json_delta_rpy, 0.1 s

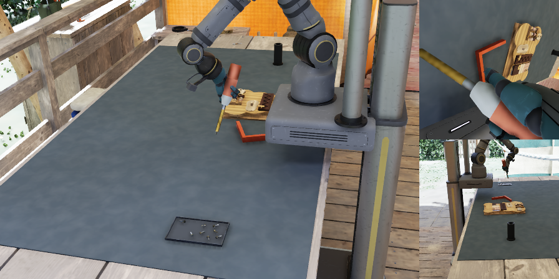R 252 136 225, -81 15 -56, 14 -89 -44, 0, tips 57 79 65, 17 26 69, 4 21 57. Base. Camera -47 1532 831, 25 -85 -46, -97 -26 -4

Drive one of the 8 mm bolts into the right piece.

{"arm": {"position": {"x": -1.5, "y": -18.3, "z": 3.0}, "rotation": {"roll": -1.1, "pitch": 2.2, "yaw": -0.3}}}
